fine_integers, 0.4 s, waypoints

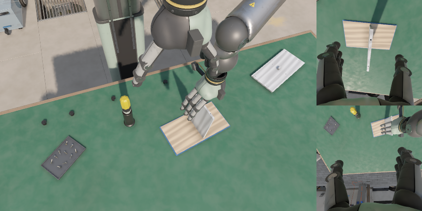R 560 -7 1293, 0 0 -100, 0 100 0, 126, tips 0 -75 145, 23 74 147, 0 74 147, -23 74 147. L 493 160 963, 0 0 -100, -17 99 0, 126, tips 0 76 145, 23 -74 147, 0 -74 147, -23 -74 147. Base. Camera 802 -132 1634, -46 18 -87, 33 94 2
56024,-749,129345,-31,-31381,25,12610,0,-7530,14509,2303,7364,14673,0,7364,14674,-2303,7364,14673,49303,16010,96256,-2706,31259,1,12610,0,7556,14542,2303,-7445,14664,0,-7444,14683,-2303,-7401,14688,0,0,0

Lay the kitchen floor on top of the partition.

56012,-725,129342,-32,-31382,27,12610,0,-7528,14510,2303,7361,14675,0,7361,14675,-2303,7361,14675,49276,15953,98499,-2542,31317,50,12570,0,7541,14551,2303,-7430,14597,0,-7437,14608,-2303,-7340,14708,-1,0,0
